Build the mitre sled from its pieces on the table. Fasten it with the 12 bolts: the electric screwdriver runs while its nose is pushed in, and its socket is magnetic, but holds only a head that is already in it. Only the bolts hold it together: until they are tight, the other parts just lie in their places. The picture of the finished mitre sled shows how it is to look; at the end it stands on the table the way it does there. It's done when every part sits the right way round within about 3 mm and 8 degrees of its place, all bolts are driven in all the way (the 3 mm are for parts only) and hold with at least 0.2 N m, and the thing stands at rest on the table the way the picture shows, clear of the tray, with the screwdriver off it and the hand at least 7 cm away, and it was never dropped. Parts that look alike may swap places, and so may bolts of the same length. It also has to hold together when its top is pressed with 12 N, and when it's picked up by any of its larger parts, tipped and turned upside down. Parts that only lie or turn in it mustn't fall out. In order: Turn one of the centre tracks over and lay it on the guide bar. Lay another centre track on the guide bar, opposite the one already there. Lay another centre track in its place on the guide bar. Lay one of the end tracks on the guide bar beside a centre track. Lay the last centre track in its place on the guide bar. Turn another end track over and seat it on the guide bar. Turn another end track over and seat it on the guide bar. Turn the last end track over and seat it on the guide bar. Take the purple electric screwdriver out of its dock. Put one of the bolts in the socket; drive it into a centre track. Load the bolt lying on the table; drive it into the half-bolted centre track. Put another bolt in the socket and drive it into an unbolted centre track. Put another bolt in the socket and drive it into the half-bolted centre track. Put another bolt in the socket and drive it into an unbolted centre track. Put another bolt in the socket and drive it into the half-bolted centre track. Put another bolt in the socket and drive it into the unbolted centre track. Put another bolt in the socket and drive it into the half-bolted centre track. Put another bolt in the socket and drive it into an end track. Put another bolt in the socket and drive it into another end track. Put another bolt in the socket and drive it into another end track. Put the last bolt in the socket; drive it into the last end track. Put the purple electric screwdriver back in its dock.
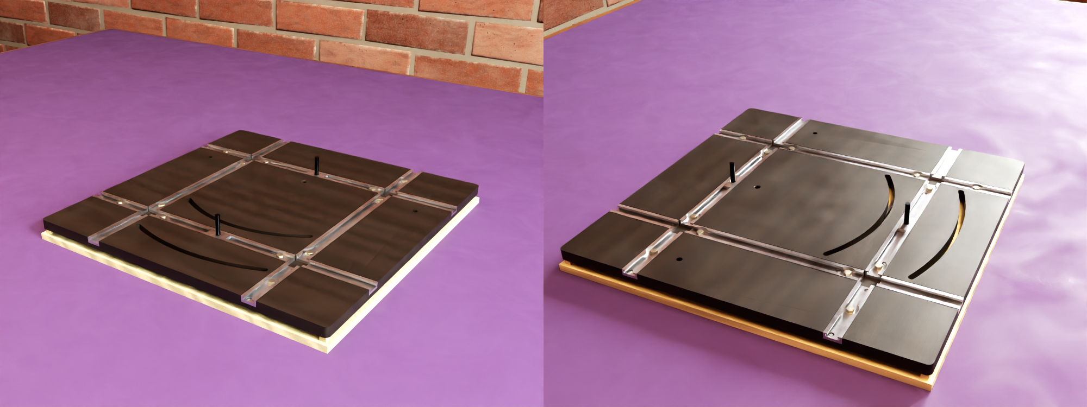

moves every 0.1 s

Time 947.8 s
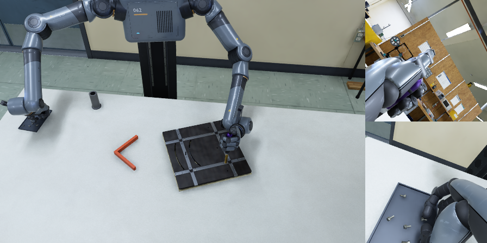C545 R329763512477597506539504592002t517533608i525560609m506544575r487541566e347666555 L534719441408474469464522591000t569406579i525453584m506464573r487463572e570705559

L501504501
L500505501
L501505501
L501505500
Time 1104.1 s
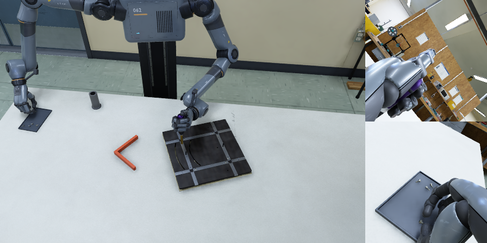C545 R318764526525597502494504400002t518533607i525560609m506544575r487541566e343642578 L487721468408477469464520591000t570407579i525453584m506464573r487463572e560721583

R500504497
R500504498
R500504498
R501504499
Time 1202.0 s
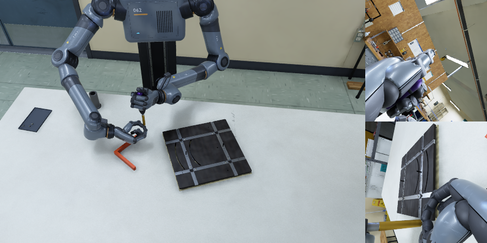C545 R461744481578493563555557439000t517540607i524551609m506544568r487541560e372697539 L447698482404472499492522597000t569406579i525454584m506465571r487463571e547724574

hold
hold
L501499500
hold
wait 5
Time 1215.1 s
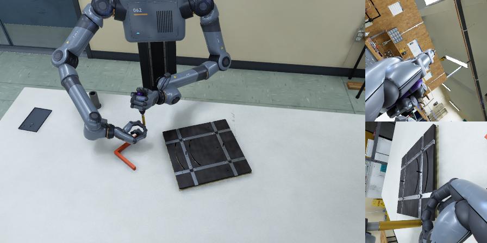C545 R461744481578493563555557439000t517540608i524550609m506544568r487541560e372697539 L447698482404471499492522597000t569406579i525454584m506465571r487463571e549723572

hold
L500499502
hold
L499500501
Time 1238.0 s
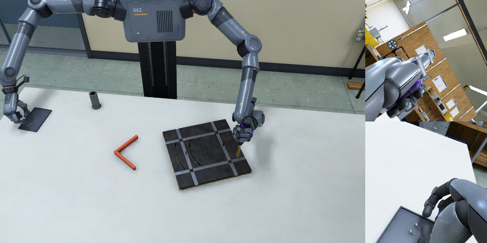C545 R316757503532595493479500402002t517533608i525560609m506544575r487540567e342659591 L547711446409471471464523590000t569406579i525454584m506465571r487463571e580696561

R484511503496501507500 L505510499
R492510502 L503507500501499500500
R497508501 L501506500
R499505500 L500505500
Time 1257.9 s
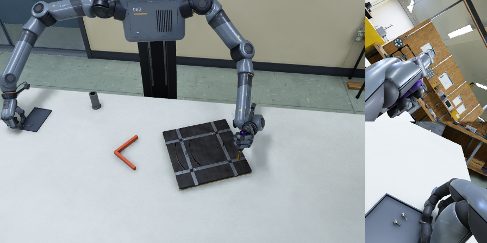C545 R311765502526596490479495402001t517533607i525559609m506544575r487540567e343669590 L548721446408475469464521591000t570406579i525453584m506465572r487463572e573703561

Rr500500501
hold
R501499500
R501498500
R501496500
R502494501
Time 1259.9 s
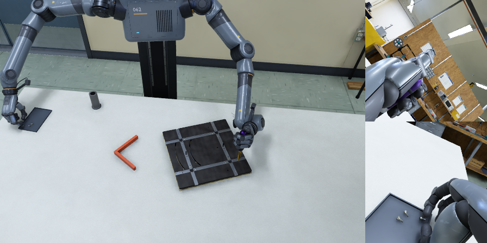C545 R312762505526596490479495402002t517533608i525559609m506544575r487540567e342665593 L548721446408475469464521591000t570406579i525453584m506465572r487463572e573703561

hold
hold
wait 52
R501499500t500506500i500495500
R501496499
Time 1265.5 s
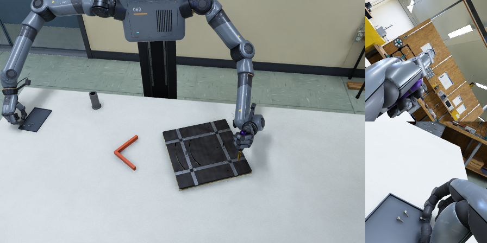C545 R312762505525596490479495402000t517535608i525557609m506544575r487540567e342665593 L548721446408475469464521591000t570406579i525453584m506465572r487463572e573703561

R502493499500499500500i500495500
R503491499501496501500t500504500i499495500
R504491499501492503500t500503500i500496500
R505491497501487504500t500503500
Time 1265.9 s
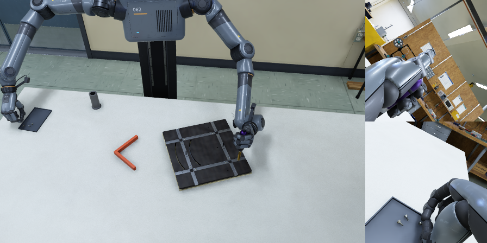C545 R313758505523597493488495401000t517540608i524552610m506544575r487540567e342663594 L548721446408475469464521591000t570406579i525453584m506465572r487463572e573703561

R507493497501482505500t500500499i500498498
R509495496501477507500t501503498i500495497m500500498r500500498e500505493
R511498496501474508500t501504498m500500497r500500497
R512500495500473508500r500500497
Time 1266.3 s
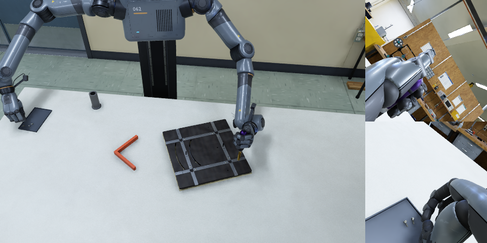C545 R317757504514599501524497403000t517540607i524550609m506544573r487540565e342665591 L548721446408475469464521591000t570406579i525453584m506465572r487463572e573703561

R512501496499474508500m500500497r500500497
R510501497499476508500m500500497r500500497
R509504497499480506500m500500497r500500497
R507507497498485504500m500500497r500500497e501508493
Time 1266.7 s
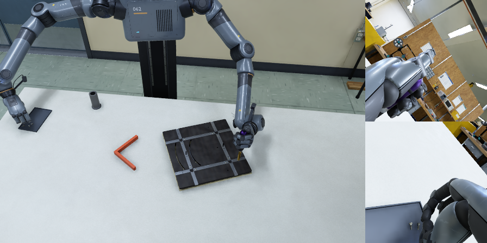C545 R320758502503600501555499417000t517540607i524550609m506544569r487540561e343670588 L548721446408475469464521591000t570406579i525453584m506465572r487463572e573703561

R505508498498490502500m500500497r500500497
R503509499500495501500m500500497r500501498
R502508499
R502506499m500501498r500501499
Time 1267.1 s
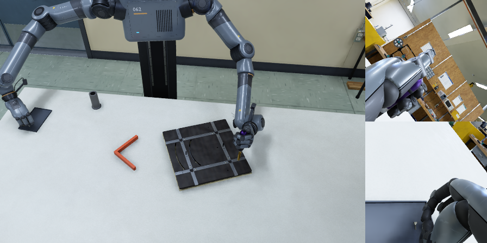C545 R321762502502600501561499421000t517540607i524550609m506544566r487541559e343673586 L548721446408475469464521591000t570406579i525453584m506465572r487463572e573703561

R501503499r500501499
Rr500501499
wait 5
R500501500
R500503499
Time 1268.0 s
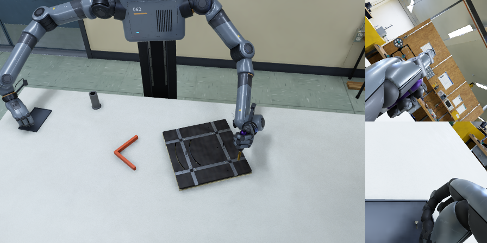C545 R321763502501600500561500421000t517540607i524550609m506545565r487542558e344674586 L548721446408475469464521591000t570406579i525453584m506465572r487463572e573703561

R501505499
R501505499
R501504499
R501503499
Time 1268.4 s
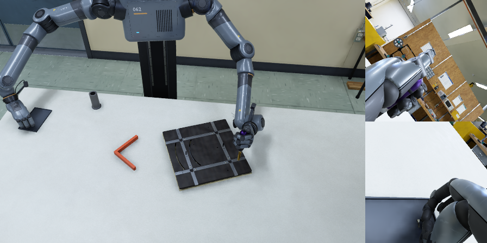C545 R321765502501600500561499421000t517540607i524550609m506545565r487542558e344675585 L548721446408475469464521591000t570406579i525453584m506465572r487463572e573703561

R500502500
R501501501
R502501502
R503500503
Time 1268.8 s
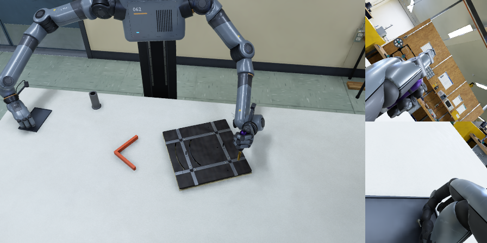C545 R321766503501600500561500421000t517540607i524550609m506545565r487542558e344676586 L548721446408475469464521591000t570406579i525453584m506465572r487463572e573703561

R503499504
R503500504
R503500504
R504500504
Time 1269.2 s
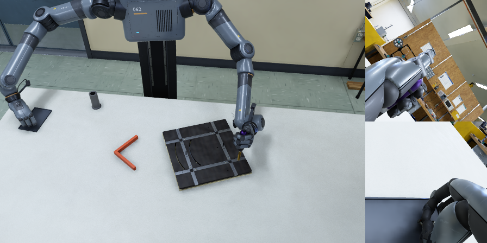C545 R322766505501600500561500421000t517540607i524550609m506545565r487542558e344675588 L548721446408475469464521591000t570406579i525453584m506465572r487463572e573703561

R504500504
R502500503
R501500501
hold
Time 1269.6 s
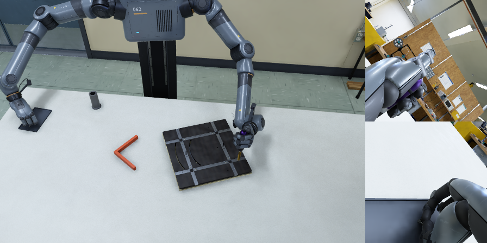C545 R323766506501600500561499421000t517540607i524550609m506545565r487542558e344674589 L548721446408475469464521591000t570406579i525453584m506465572r487463572e573703561

hold
hold
hold
hold
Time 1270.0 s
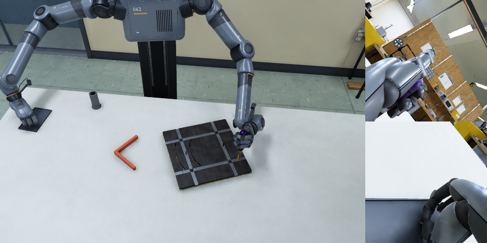C545 R323766506501600500561500421000t517540607i524550609m506545565r487542558e344674589 L548721446408475469464521591000t570406579i525453584m506465572r487463572e573703561

hold
hold
hold
R501498499
R501496499
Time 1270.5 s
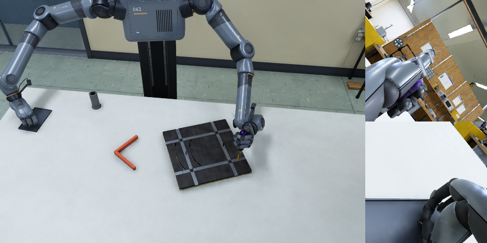C545 R323766506501600500561500421000t517540607i524550609m506545565r487542558e344674589 L548721446408475469464521591000t570406579i525453584m506465572r487463572e573703561

R500494500501502500500
R500493501502504499500t501503498
R500493502503508497500t501500499i500500499m500499503r500500502
R499494503504511495500t500496500i500506500m500499507r500499505e498489500
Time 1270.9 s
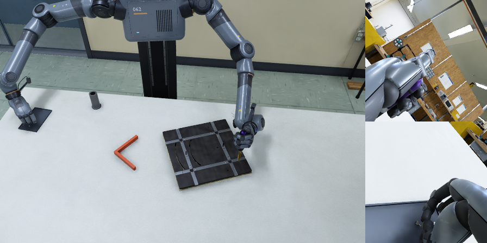C545 R323763507504600503555500417000t517540607i524550609m506545566r487542558e343671590 L548721446408475469464521591000t570406579i525453584m506465572r487463572e573703561

R498496504506515493500t500493501i501509501m500499508r500500507
R497498504506517492500t500494501m500500506r500499506
R498499504505515493500i500505500m500500504r500499504
R498500504504513494500t500498500
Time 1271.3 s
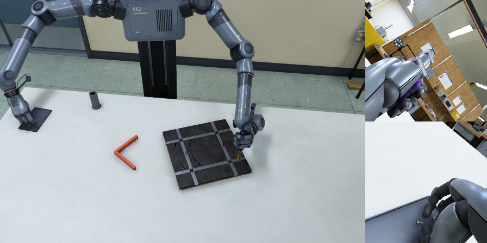C545 R322762509516598509535503406001t517534608i525559609m506544574r487541565e343668590 L548721446408475469464521591000t570406579i525453584m506465572r487463572e573703561

R499502503503509496500
R500502502501505497500r500500501
R501501500
R501501499
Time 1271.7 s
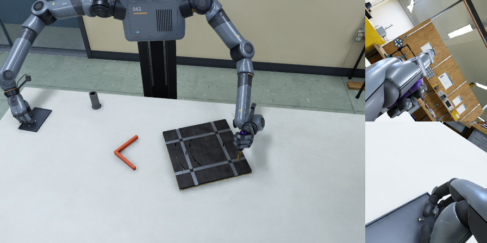C545 R322763510522597509526503404002t517533608i525560609m506543575r487540567e343668591 L548721446408475469464521591000t570406579i525453584m506465572r487463572e573703561

hold
hold
hold
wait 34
R502501499
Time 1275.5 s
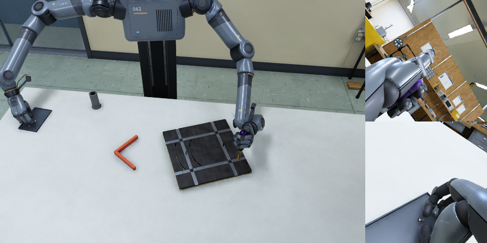C545 R322763510522597509526503404003t517533608i525560609m506543575r487540567e343668591 L548721446408475469464521591000t570406579i525453584m506465572r487463572e573703561

R502501498501501500500
R503502497
R503503496
R503504496500501500500
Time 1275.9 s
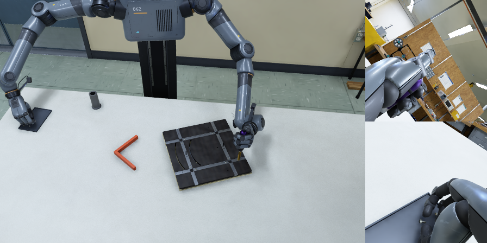C545 R323764509522597510525504403003t517533608i525560609m506543575r487540567e343669590 L548721446408475469464521591000t570406579i525453584m506465572r487463572e573703561

R502503497
R501504499
R501505499
R501505499
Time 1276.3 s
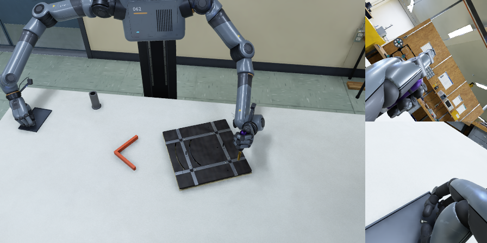C545 R323766508522597509525504403003t517533608i525560609m506543575r487540567e343671590 L548721446408475469464521591000t570406579i525453584m506465572r487463572e573703561

R500505499
R500504500
R501499500
L502508500
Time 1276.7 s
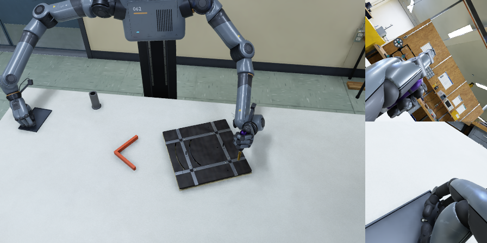C545 R323767508522597509525504403002t517533607i525560609m506543575r487540567e343672590 L548721446408475469464521591000t570406579i525453584m506465572r487463572e573703561

hold
R501500499
hold
hold
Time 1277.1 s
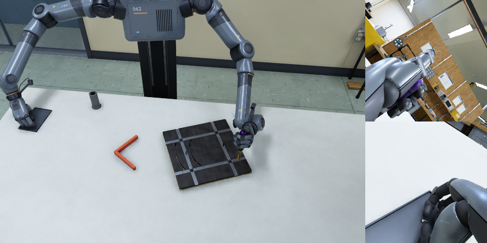C545 R323767508522597509525504403002t517533608i525560609m506543575r487540567e343672589 L548721446408475469464521591000t570406579i525453584m506465572r487463572e573703561

Rt500502500i500498500
Rt500505500i499495500
hold
Rt500504500i499495500
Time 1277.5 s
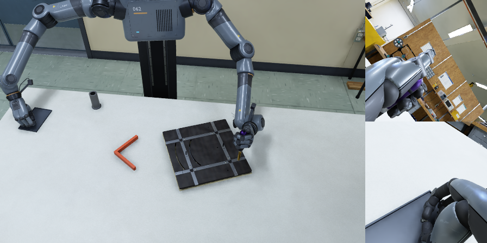C545 R323767508522597509525504403000t517537608i525556609m506543575r487540567e343672590 L548721446408475469464521591000t570406579i525453584m506465572r487463572e573703561

Rt500503500i499495500
Rt500503500i500495500
Rt500503500
Rt500499500i500499500
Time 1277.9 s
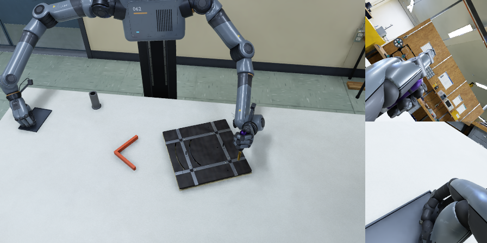C545 R323767508522597509525504403000t517539608i524552610m506543575r487540567e343671590 L548721446408475469464521591000t570406579i525453584m506465572r487463572e573703561

Rt501502499i500498498m500500499r500500499
Rt501504497i500495496m500500497r500500497
Rt501506497i499493496
Ri500494497m500500497r500500497
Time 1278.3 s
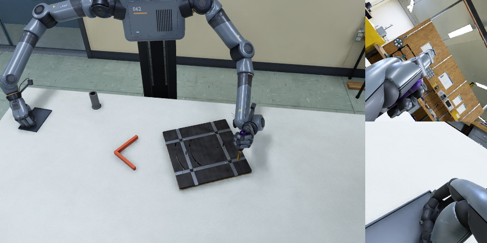C545 R323767508522597509525504403000t517540607i524551609m506543572r487540564e343672590 L548721446408475469464521591000t570406579i525453584m506465572r487463572e573703561

Rt501503499i500496498m500500497r500500497
Rm500500497r500500497
Rm500500497
Rr500501498
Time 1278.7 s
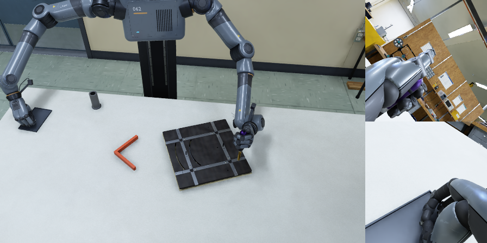C545 R323767508522597509525504403000t517540607i524551609m506544568r487541561e343672589 L548721446408475469464521591000t570406579i525453584m506465572r487463572e573703561

hold
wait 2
R501498499 L503507500
R501496499 L503506500
R501493500 L503504501
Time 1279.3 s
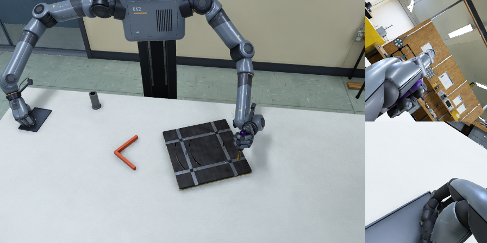C545 R323766508522597509525504403000t517540607i524551609m506544568r487541560e343671590 L548721446408475469464520591000t570406579i525453584m506465572r487463572e573703561

R503491500 L502500501
R510489498502500499500 L502495501501500501500
R517487495504501497500 L501489502
R525488493506501495500 L499481502
